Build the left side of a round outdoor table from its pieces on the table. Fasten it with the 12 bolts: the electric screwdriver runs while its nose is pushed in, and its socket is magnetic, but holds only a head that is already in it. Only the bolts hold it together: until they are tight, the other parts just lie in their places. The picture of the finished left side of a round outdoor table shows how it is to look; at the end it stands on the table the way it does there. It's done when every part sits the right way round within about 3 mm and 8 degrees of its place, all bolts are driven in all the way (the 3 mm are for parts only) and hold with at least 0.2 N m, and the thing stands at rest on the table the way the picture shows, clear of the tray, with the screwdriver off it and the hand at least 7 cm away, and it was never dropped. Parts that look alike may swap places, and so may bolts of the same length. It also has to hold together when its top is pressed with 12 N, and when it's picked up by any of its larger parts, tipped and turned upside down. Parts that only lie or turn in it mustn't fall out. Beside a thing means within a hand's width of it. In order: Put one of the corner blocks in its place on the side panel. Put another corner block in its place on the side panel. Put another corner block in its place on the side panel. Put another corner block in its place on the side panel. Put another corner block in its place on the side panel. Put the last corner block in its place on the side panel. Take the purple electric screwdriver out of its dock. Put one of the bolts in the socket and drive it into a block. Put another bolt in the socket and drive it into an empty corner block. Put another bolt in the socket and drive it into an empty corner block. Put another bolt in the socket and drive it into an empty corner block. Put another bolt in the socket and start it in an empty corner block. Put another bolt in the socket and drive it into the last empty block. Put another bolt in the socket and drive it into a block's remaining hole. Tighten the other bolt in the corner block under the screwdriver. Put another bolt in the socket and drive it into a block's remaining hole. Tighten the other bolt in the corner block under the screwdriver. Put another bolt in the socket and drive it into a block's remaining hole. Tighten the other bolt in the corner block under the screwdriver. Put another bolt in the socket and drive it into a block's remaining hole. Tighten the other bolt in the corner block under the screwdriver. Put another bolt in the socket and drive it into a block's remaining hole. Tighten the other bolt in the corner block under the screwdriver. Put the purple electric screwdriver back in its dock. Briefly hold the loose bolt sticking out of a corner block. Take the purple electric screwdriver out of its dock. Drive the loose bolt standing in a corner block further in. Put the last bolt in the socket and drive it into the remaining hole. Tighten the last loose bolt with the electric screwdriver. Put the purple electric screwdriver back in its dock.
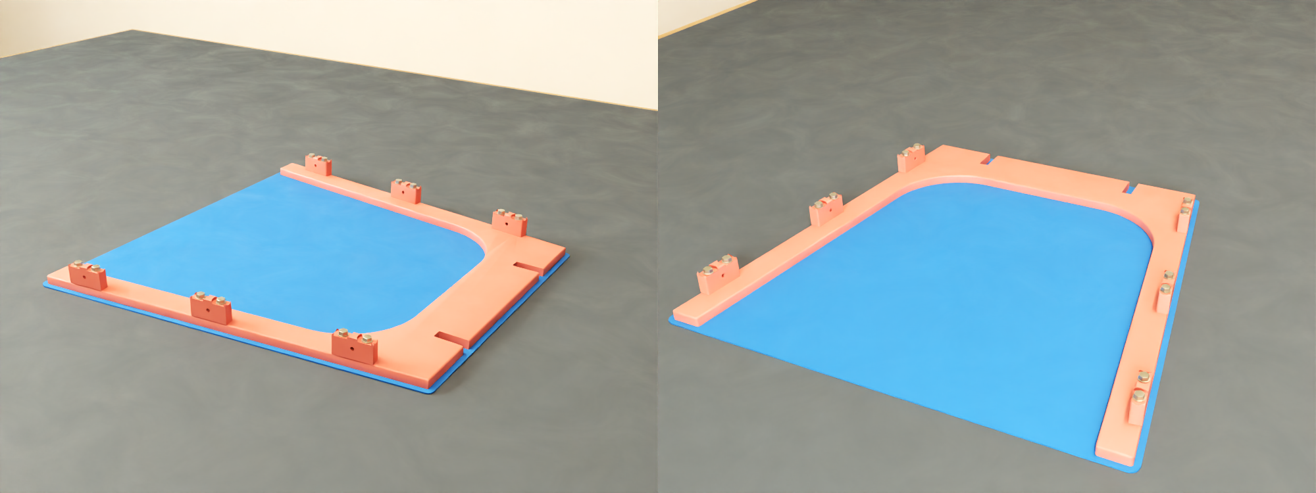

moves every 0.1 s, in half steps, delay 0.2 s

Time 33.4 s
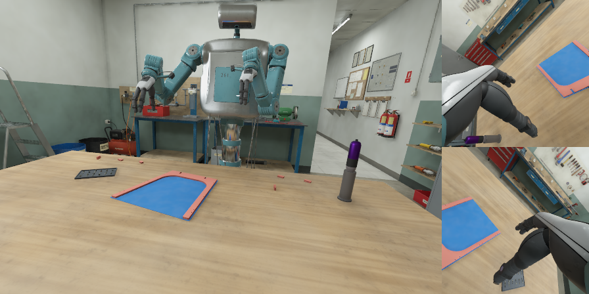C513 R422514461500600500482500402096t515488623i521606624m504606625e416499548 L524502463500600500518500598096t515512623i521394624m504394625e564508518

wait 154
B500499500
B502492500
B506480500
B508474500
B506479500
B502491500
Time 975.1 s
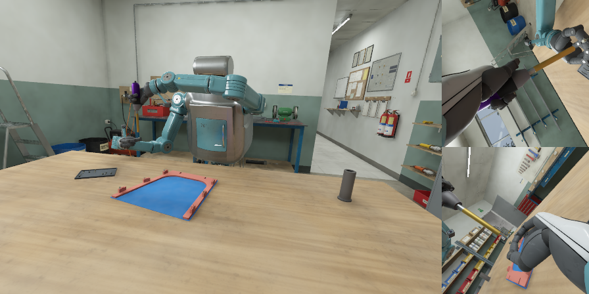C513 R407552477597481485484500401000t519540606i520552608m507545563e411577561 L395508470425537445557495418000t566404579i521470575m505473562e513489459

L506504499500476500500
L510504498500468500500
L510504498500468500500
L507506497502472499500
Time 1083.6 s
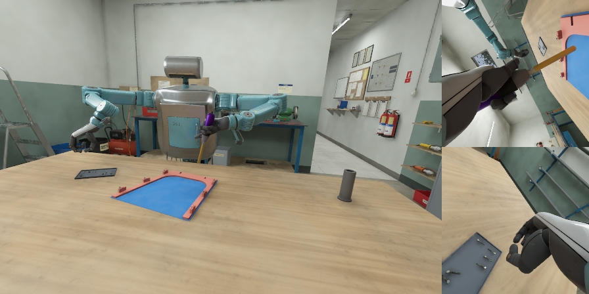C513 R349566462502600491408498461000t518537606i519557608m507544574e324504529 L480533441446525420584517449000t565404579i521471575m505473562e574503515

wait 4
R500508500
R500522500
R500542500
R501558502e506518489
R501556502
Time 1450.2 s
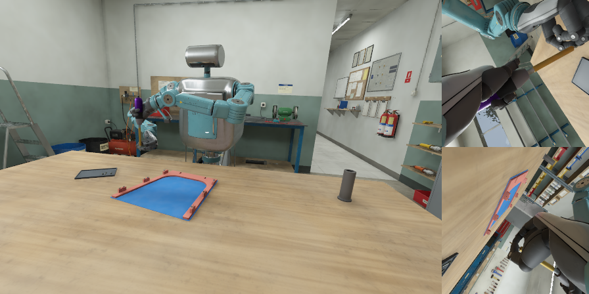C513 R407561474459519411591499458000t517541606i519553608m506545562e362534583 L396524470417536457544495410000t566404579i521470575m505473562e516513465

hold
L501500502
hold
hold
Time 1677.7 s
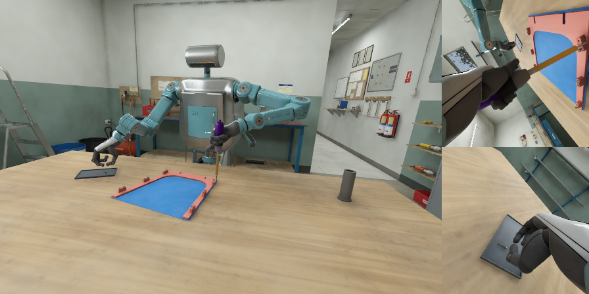C513 R374580459501600492404499473000t518537606i519558608m507543574e395546543 L494541428461534414591499458000t564404579i521470576m505473563e594506493

hold
L498496501
hold
hold
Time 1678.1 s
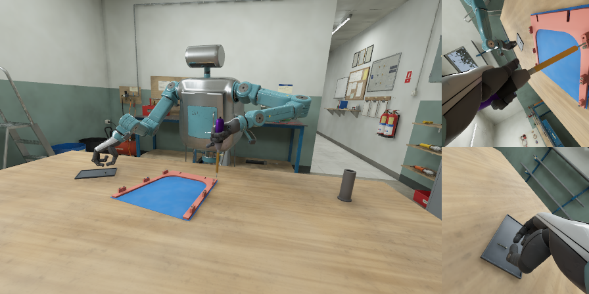C513 R374580459501600492404499473000t518537606i519558608m507543574e395546543 L494539428461534415591499458000t564404579i521470576m505473563e594505493

L501500502
hold
hold
hold
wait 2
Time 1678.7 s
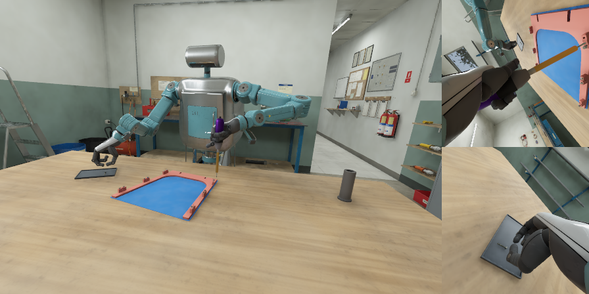C513 R374580459501600492404499473000t518537606i519558608m507543574e395546543 L494539428461534415591499458000t564404579i521470576m505473563e594505493

hold
hold
hold
hold
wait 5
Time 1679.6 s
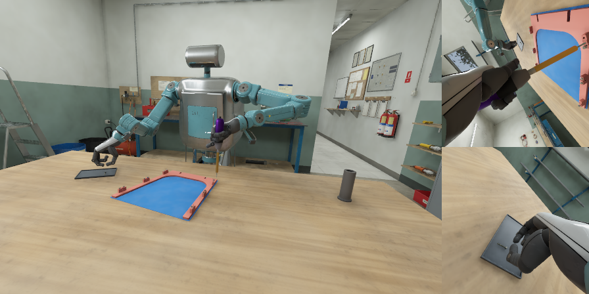C513 R374580459501600492404499473000t518537606i519558608m507543574e395546543 L494539428461534414591499458000t564404579i521470576m505473563e594505493

hold
hold
hold
hold
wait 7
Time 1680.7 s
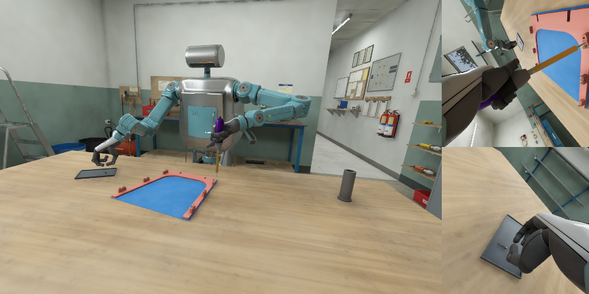C513 R374580459501600492404499473000t518537606i519558608m507543574e395546543 L494539428461534415591499458000t564404579i521470576m505473563e594505493

hold
hold
hold
hold
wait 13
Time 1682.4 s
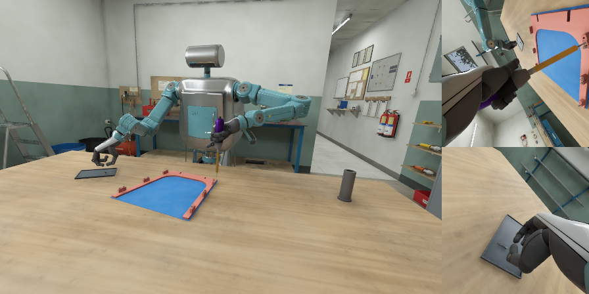C513 R374580459501600492404499473000t518537606i519558608m507543574e395546543 L494539428461534415591499458000t565404579i521470576m505473563e594505493

hold
hold
hold
hold
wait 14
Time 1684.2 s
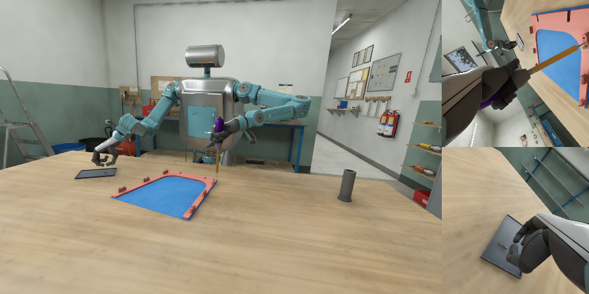C513 R374580459501600492404499473000t518537606i519558608m507543574e395546543 L494539428461534415591499458000t565404579i521470576m505473563e594505493

hold
hold
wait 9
L500498500
L498492496502498499500
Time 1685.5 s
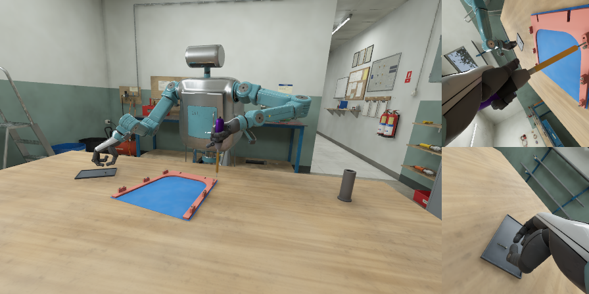C513 R374580459501600492404499473000t518537606i519558608m507543574e395546543 L494539428461534415591499458000t565404579i521470576m505473563e594505493

L498486490502496499500
L492484477500494500500
L487482460500488500500
L481484438502482499500
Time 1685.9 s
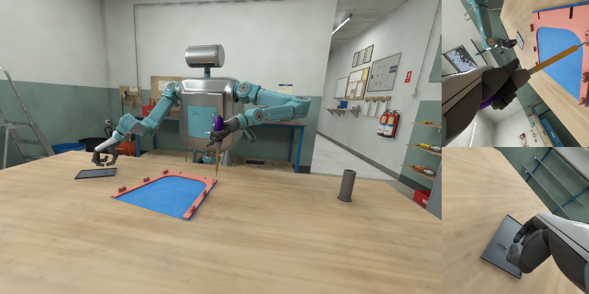C513 R374580459501600492404499473000t518537606i519558608m507543574e395546543 L493537425463534414592499461000t565404579i521470576m505473563e593507492

L478492420502478499500
L476496410500474500500
L473500409500472500500
L476500417502476499500
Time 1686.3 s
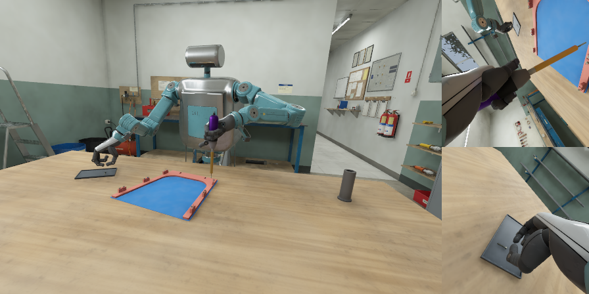C513 R374580459501600492404499473000t518537606i519558608m507543574e395546542 L489535409477535409597499475000t565404579i521470576m505473563e582519485

L480500430502480499500
L484500450500484500500
L489500465500490500500
L495498483
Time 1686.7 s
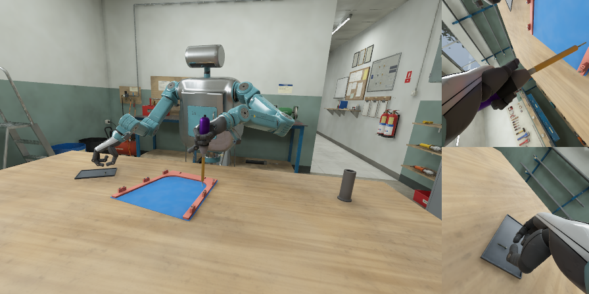C513 R374580459501600492404499473000t518537606i519558608m507543574e395546542 L485536393491535407600499490000t565404579i521470576m505473563e568527479

L498498496500498500500
hold
hold
hold
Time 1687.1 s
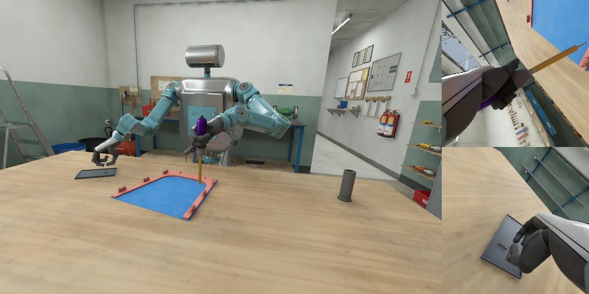C513 R374580459501600492404499473000t518537606i519558608m507543574e395546543 L484535391493535406600499493000t565404579i521470576m505473563e566528478

hold
L500498500502500499500
hold
hold
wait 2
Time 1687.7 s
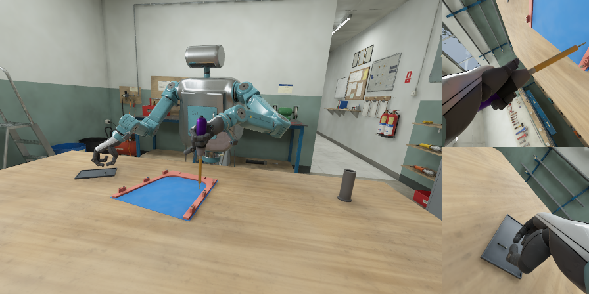C513 R374580459501600492404499473000t518537606i519558608m507543574e395546543 L484535391493535407600499493000t565404579i521470576m505473563e566527478

hold
hold
hold
hold
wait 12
